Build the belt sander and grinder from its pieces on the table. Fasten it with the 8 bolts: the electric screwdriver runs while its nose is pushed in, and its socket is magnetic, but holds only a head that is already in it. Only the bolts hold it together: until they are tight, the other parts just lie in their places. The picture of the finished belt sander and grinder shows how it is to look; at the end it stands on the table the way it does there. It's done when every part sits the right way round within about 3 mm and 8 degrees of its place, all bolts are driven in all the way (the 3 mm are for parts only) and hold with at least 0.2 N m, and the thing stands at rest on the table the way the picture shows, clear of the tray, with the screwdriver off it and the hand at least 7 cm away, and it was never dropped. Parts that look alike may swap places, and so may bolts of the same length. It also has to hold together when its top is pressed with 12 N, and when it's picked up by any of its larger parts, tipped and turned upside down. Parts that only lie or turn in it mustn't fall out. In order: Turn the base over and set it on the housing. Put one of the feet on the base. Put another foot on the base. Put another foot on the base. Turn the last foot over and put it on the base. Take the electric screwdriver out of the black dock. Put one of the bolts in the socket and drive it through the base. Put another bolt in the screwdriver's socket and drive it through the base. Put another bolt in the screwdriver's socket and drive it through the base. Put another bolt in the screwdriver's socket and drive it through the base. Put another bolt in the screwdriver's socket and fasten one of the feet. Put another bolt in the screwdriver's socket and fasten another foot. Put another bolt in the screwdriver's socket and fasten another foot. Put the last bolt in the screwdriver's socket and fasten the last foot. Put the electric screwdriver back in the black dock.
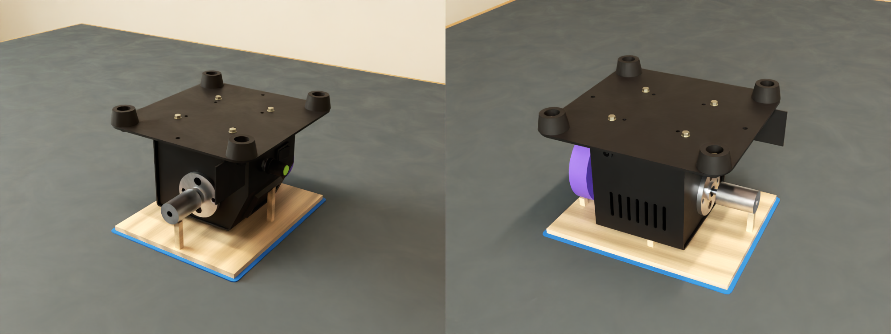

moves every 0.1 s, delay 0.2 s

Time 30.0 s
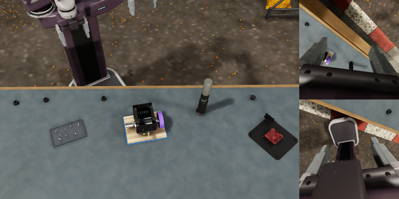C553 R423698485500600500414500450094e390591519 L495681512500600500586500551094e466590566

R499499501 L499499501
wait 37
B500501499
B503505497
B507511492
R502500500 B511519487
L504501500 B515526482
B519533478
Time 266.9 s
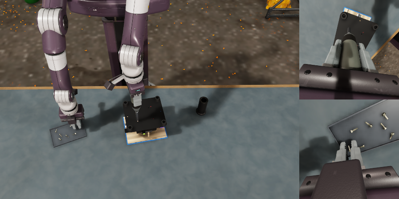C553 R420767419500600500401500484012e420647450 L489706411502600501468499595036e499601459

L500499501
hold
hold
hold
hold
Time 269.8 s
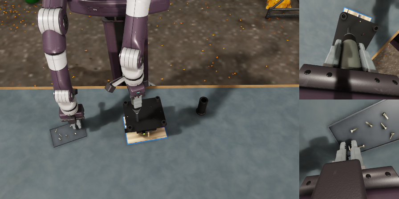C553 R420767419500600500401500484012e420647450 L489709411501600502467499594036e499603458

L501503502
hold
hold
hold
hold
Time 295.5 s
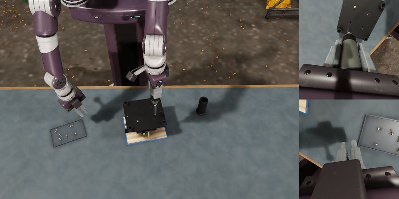C553 R428753427525597498433516428012e416634458 L507700415502600501468499595036e510596466

R490502498495468508500
R490502498496468507500
R490503498497469507500
R490503499497469507500
R490502499498469507500
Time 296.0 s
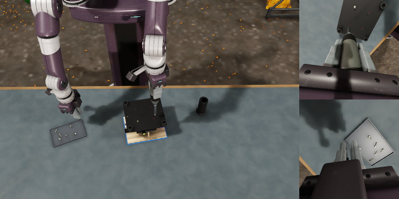C553 R422754425512599500486502401012e417635457 L507700414502600501468499595036e510597466

R490502499499472507500
R489505497499480505500
R488509496499489503500
R491515498500495501500
R496519500
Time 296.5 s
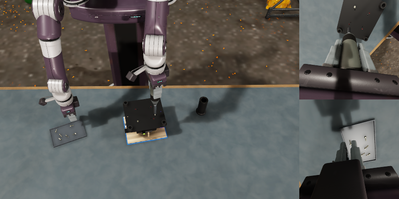C553 R416757423501600500533500406012e418637456 L507700415502600501468499595036e510597466

R499518501
R501515501
R501509502
hold
R500499501
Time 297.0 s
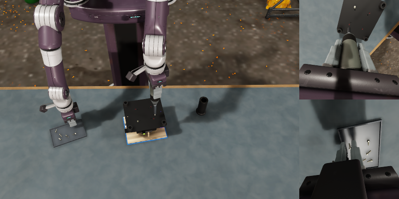C553 R415767422501600501536501407012e417647455 L507700414502600501468499595036e510597466

hold
hold
hold
hold
hold
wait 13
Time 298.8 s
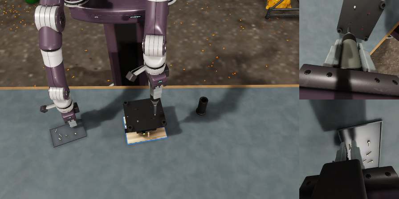C553 R415767422501600500536500407012e417648455 L507700414502600501468499595036e510597466

hold
hold
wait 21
L500498501
L498501500
L496504498
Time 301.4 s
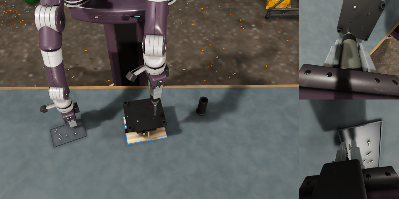C553 R415767422501600500536500407012e417648455 L507700414502600501468499595036e510597466

L496507499
L498507500
L500506501
L500504501
L500502502
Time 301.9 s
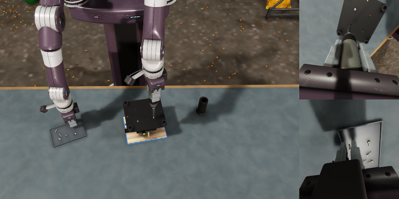C553 R415767422501600500536500407012e417648455 L505704413502600501468499595036e509599464

L500501502
L500501502
L500500501
L500499501
L500499501
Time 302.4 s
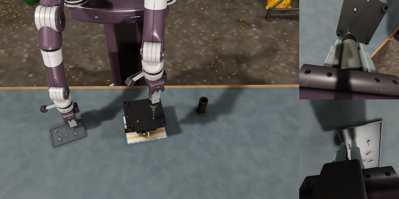C553 R415767422501600500536500407012e417648455 L505706414502600501468499595036e509600463

hold
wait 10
L500499501
L500502501
L500503501
L500503501
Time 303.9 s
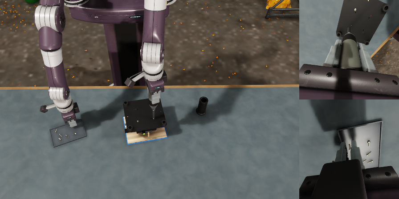C553 R415767422501600500536500407012e417648455 L505706414502600501468499595036e509601463

L500501501
hold
hold
hold
hold
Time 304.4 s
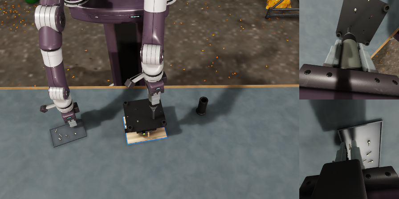C553 R415767423501600500536500407012e417648455 L505708414502600502468499595036e509602462

L500502502
hold
L500502501
hold
L501502501
hold
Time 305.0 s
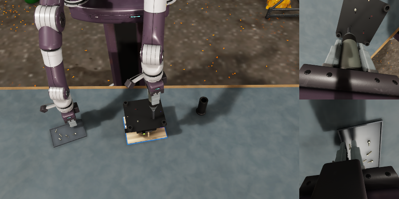C553 R415767423501600500536500407012e417648455 L505708414502600502468499595036e509602462

hold
L500503501
hold
hold
hold
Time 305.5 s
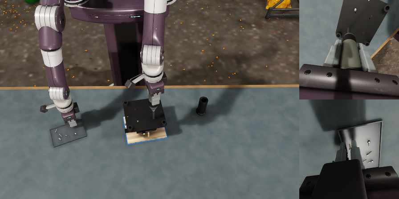C553 R415767423501600500536500407012e417648455 L505709414502600502468499595036e509602462

hold
hold
L500503502
hold
hold
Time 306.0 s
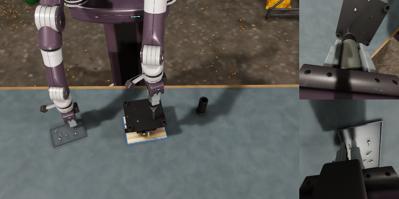C553 R415767423501600500536500407012e417648455 L505709414502600502468499595036e509603462

hold
hold
hold
L501503501
hold
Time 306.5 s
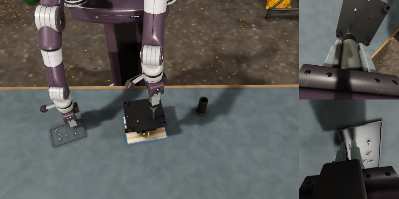C553 R415767423501600500536500407012e417648455 L505709414502600501468499595036e509602462

hold
hold
hold
hold
hold
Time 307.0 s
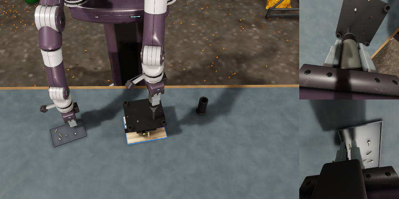C553 R415767423501600500536500407012e417648455 L505709414502600502468499595036e509603462

L500503501
hold
hold
hold
hold
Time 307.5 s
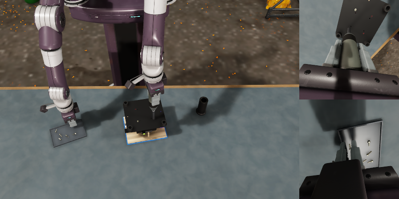C553 R415767423501600500536500407012e417648455 L505709414502600502468499595036e509603462

L500503502
hold
hold
hold
hold
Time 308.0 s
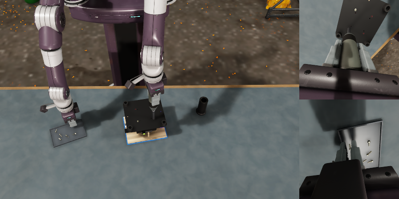C553 R415767423501600500536500407012e417648455 L505709414502600501468499595036e509603462

L501503501
hold
hold
R500499501500500500497
R501501501500499500506
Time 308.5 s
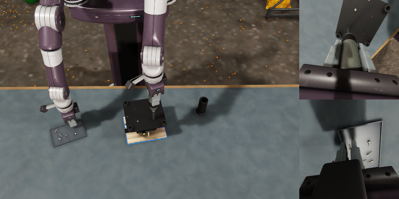C553 R415767423501600500536500407012e417648455 L505710414502600502468499595036e509603462

R501504501
R501505501
R501503501499499501500 L500503501
R501502501
R500501501500500500500
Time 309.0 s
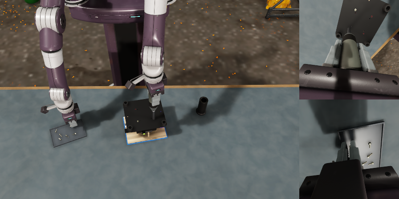C553 R415769423501600500537500407008e417649455 L505710414502600502468499595036e509603462

hold
R500500500
R501501500
R501501500 L500503501
R500501500
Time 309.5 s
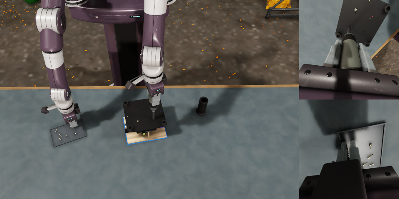C553 R415770423500600500537500407008e417650455 L505710414502600502467499594036e509603462

R500501501
R500501501
R501501501
R500501500
R500501500
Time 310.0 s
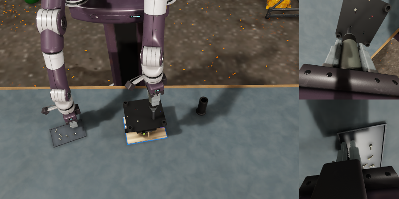C553 R415771423500600500537500407008e417651455 L505710414502600502468499595036e509603462

R500499501
hold
hold
hold
hold
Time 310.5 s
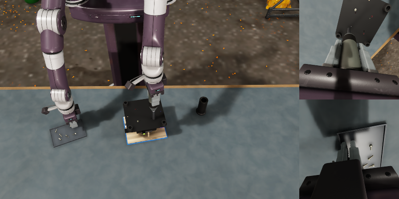C553 R415771423500600500537500407008e417651455 L505710414502600502468499595036e509603461

hold
hold
hold
hold
hold
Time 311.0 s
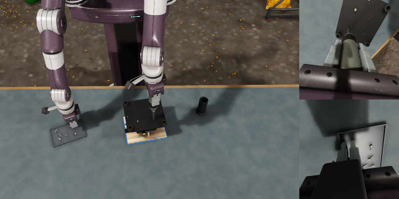C553 R415771423500600500537500407008e417651455 L505710414502600502468499595036e509603462

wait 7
R500500500
R500500500500500500492
hold
hold
hold
R500499500
R501490500500501500500
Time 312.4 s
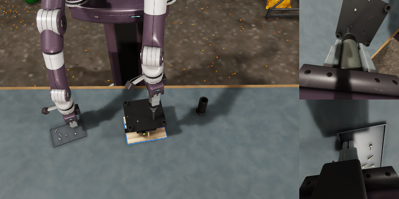C553 R415771423500600500537500407002e417651455 L505710414502600502468499595036e509603462

R501479500500503499500
R505477502500512497500
R509482504501524495500
R512488504502531493500
R513491505502533492500
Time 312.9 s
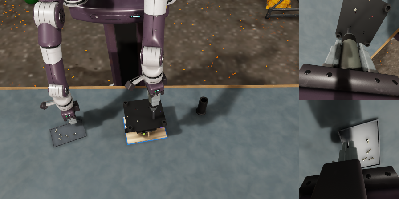C553 R417763423503600500524499403002e417645455 L505710414502600502468499595036e509603461

R513492505503534492500
R512493505504533492500
R513493504505533492500
R513493505506533492500
R513492505506532492500 L501503501
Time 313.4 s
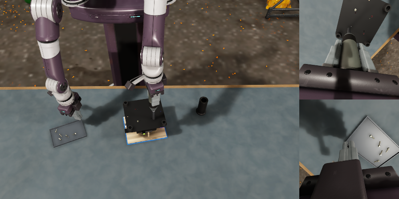C553 R423759425517599499462505408002e416640457 L505710414502600502468499595036e509603461

R513492504507532492500
R513492504508531492500
R513492504509531492500
R512492504510531492500
R512492504511531492500
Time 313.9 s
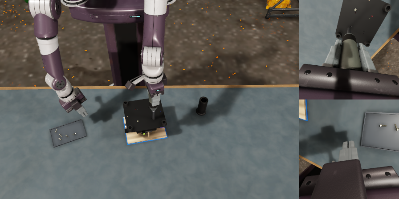C553 R430755427530595498418524448002e415637458 L505710414502600502468499595036e509603461

R512492503511531492500
R512492504512530491500
R512492504513530491500
R513492505514530491500
R513491505514529492500
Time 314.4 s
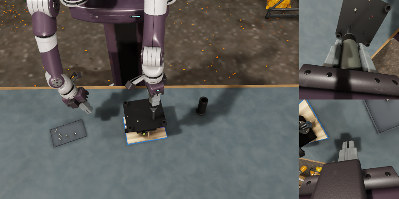C553 R437751429542590497410543509002e415634458 L505710414502600502468499595036e509603461

R513491504515528492500
R513492505516528491500
R513492505517528491500
R512492504517527491500
R512493504518526491500
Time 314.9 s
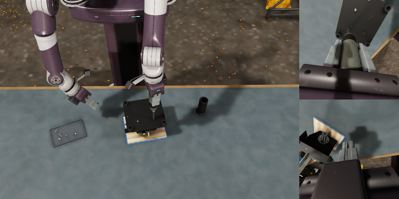C553 R444746432554584495438543566002e414632457 L505710414502600502468499595036e509603461

R511493504516523492500
R509493503514519493500
R507495503511514495500
R505497503508510496500
R503498501504506498500
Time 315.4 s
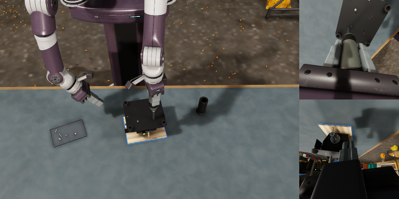C553 R449743433563577494479524595002e414632456 L505710414502600502468499595036e509603461

hold
R501499501500500500500
hold
hold
hold
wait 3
